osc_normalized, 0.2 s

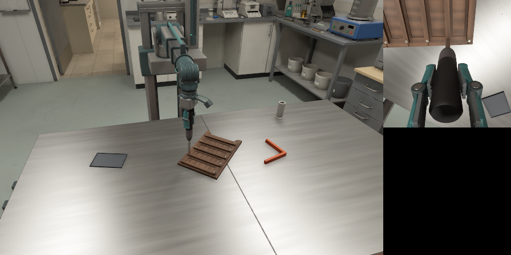R 712 -29 190, 0 0 -100, 73 -68 0, 31. Base. Camera 1616 -243 773, -81 20 -55, 24 97 0

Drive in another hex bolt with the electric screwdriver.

[0.000, 0.000, 0.000, 0.000, 0.000, 0.000, 1.00, 0.000, 0.000, 0.000]
